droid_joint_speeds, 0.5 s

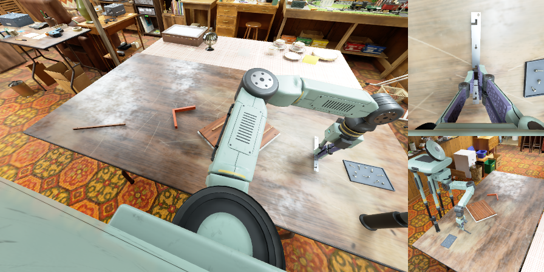R joints -5 102 97 88 78 83 -74, 666 -356 789, 0 0 -100, -14 -99 0, 7. Torso joints 582. Base. Head 19 53. Camera 226 24 1303, 56 19 -80, 32 -95 0

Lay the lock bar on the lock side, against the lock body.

[-0.26, 0.13, -0.12, 0.24, -0.12, 0.05, -0.22, 1.00, 0.000, 0.000, 0.000, 0.000, 0.00, 0.00]
